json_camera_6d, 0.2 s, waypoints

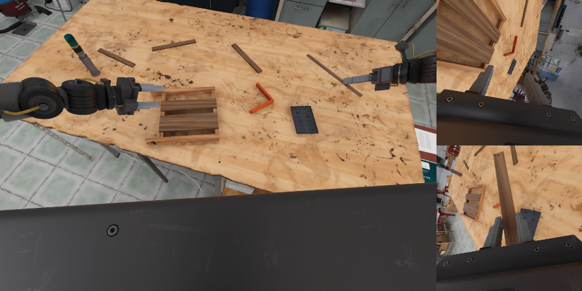R 471 -233 678, -69 -8 72, 71 -21 67, 26. L -204 -162 625, 75 -17 64, 45 -57 -69, 59. Base. Camera 725, 0 -44 -90
{"right": {"position": [0.471, -0.233, 0.678], "rotation": [-0.101, -0.974, -0.201, 0.715, -0.212, 0.667], "gripper": 0.026}, "left": {"position": [-0.204, -0.162, 0.625], "rotation": [-0.481, -0.803, 0.350, 0.453, -0.570, -0.685], "gripper": 0.059}, "base": [0.000, 0.000, 0.000]}

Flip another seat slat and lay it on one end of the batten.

{"right": {"position": [0.417, -0.234, 0.679], "rotation": [-0.035, -0.990, -0.139, 0.651, -0.128, 0.748], "gripper": 0.015}, "left": {"position": [-0.163, -0.184, 0.651], "rotation": [-0.520, -0.780, 0.349, 0.222, -0.518, -0.826], "gripper": 0.059}, "base": [0.000, 0.000, 0.000]}
